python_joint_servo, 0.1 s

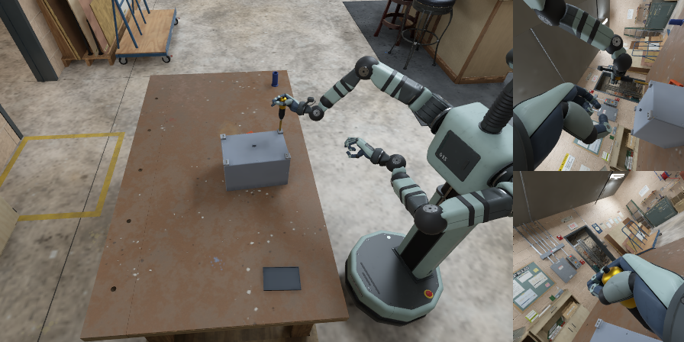R joints 124 48 -18 87 -37 67 49, 574 -594 386, 99 1 12, 0 -100 9, 0, tips 13 34 101, 18 37 103, 4 30 100, -10 38 102. L joints 79 -3 67 108 -38 54 -143, 392 -255 337, 67 -47 -57, -8 72 -69, 6, tips 14 -26 91, 15 -53 92, 5 -37 62, -9 -34 55. Torso joints 821. Base. Camera 1037 507 1251, -22 -63 -75, -95 33 0
right.servo_j([2.163, 0.829, -0.308, 1.511, -0.649, 1.169, 0.856])
right.gripper.move(0.000)
right.move_thumb(0.013, 0.034, 0.101)
right.move_index(0.018, 0.037, 0.103)
right.move_middle(0.004, 0.030, 0.100)
right.move_ring(-0.010, 0.038, 0.102)
left.servo_j([1.379, -0.048, 1.176, 1.888, -0.668, 0.939, -2.494])
left.gripper.move(0.006)
left.move_thumb(0.014, -0.026, 0.091)
left.move_index(0.015, -0.053, 0.092)
left.move_middle(0.005, -0.037, 0.062)
left.move_ring(-0.009, -0.034, 0.055)
torso.move(0.821)
base.move(0.000, 0.000, 0.000)

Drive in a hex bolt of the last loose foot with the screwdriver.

right.servo_j([2.148, 0.829, -0.303, 1.503, -0.655, 1.175, 0.861])
right.move_thumb(0.020, 0.053, 0.093)
right.move_index(0.013, 0.008, 0.081)
right.move_middle(0.005, 0.028, 0.098)
left.servo_j([1.379, -0.048, 1.178, 1.886, -0.663, 0.938, -2.491])
left.move_ring(-0.008, -0.034, 0.055)
